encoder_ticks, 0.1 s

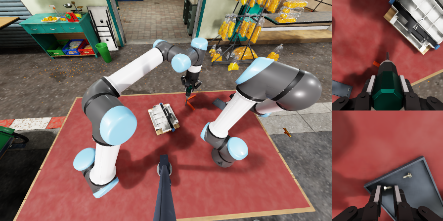R joints -46 12 133 151 83 -53, 485 -620 30, 16 1 -99, -14 99 -1, 18. L joints 47 32 52 83 90 18, 441 -196 318, -2 0 -100, 50 87 -1, 33. Camera -89 -5 852, 56 -4 -83, -6 -100 0
1530,2187,3560,3766,2998,1441,18,2588,2414,2643,2995,3068,2248,33

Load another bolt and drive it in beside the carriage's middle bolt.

1530,2185,3559,3765,2998,1440,17,2588,2414,2642,2995,3069,2248,0
